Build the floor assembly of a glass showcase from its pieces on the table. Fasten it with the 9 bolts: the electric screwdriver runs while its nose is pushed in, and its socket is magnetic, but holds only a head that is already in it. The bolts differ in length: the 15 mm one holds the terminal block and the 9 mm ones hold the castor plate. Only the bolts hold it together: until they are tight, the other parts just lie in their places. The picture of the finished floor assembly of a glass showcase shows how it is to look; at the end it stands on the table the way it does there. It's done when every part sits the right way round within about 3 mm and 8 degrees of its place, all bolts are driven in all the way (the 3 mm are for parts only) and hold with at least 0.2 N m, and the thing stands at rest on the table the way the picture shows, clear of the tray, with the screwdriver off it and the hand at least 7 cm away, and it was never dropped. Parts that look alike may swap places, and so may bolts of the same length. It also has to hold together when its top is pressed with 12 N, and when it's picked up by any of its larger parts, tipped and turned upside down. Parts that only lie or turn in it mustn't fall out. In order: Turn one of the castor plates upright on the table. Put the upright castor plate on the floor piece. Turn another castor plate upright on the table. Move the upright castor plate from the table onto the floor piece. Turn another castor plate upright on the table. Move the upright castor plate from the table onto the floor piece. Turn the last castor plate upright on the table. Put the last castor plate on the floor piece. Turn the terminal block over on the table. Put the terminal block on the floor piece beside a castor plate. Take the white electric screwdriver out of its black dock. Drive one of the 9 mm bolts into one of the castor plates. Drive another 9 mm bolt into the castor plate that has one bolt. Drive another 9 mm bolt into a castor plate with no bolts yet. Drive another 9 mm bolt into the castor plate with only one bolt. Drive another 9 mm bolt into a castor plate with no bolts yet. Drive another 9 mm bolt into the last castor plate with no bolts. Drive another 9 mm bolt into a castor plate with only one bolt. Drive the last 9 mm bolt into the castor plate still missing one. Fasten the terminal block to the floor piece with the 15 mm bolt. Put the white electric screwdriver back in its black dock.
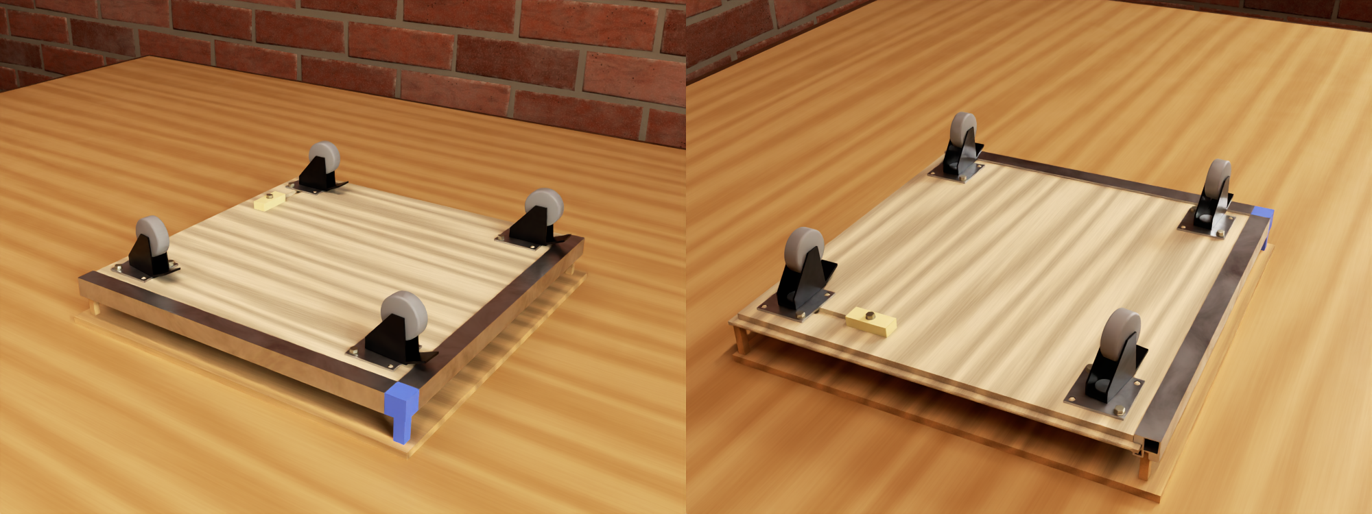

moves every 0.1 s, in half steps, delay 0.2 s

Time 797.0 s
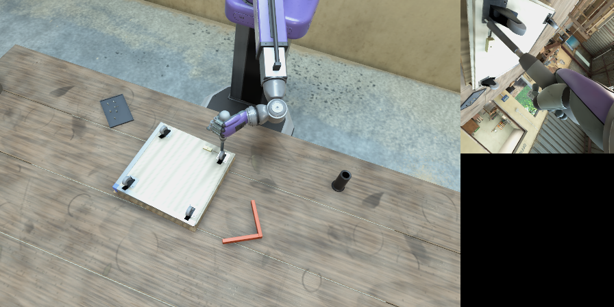C558 R494728425410505544458518411000t535566601i519532574m506529574r492526569l480527570e549709451

Rt499502500
hold
hold
Rt499502499l502500480
hold
hold
hold
Rr500502483
hold
hold
Rt499502498
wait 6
Rt499502500
hold
Rr499502483
Rt499502499
hold
hold
hold
hold
Rr500503483l503500480
hold
hold
hold
hold
Rt498502498
hold
hold
Rt499502499
hold
hold
R500498502
R500494502
R500492502
hold
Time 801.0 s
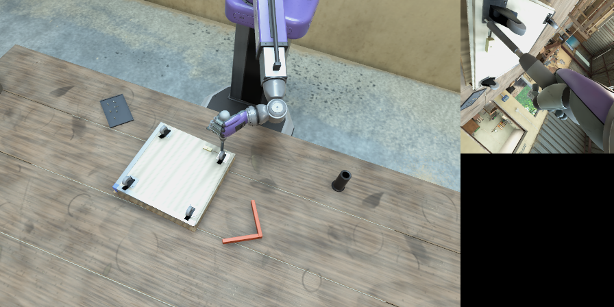C558 R494728425410505544458518411000t535565601i519532574m506529574r492526569l480527570e549708452

R498496502
R496498502l502499480
hold
hold
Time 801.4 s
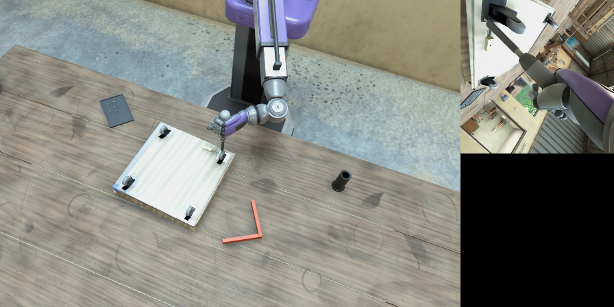C558 R494728425410504544458519411000t535565601i519532574m506529574r492526569l480527570e549708452

Rt499502500
R500500502
hold
R498498502
Rt499502498
R498496500
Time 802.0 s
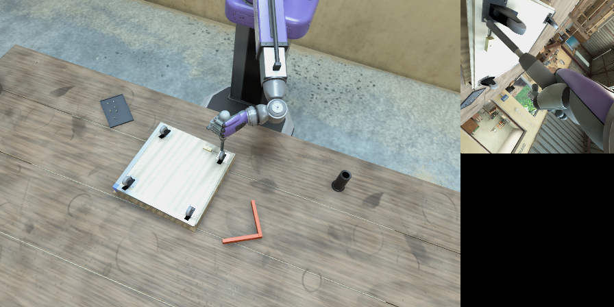C558 R494728425410504544458519411000t535565602i519532574m506529574r492526569l480527570e549709451

Rl503500480
R500498504
R500498504
R498498502
R498498500
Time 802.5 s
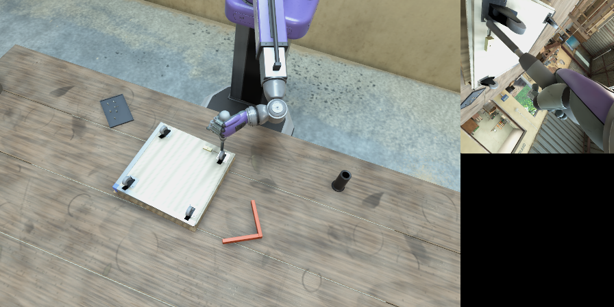C558 R494728425410504544458519411000t535565601i519532574m506529574r492526569l481527570e549708451

R500498500
R502498502
R499498506l502499480
R498498504
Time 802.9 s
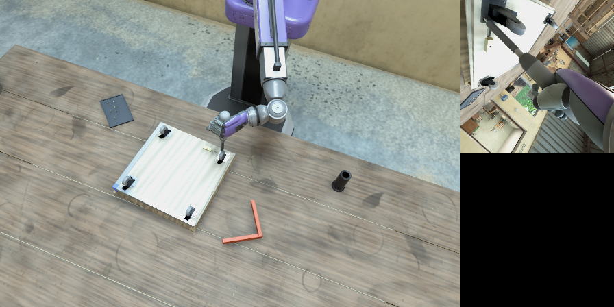C558 R495728425410504544458519411000t535565601i519532574m506529574r492526569l481527570e549709451

R496496500
R496498500
R498500504
hold
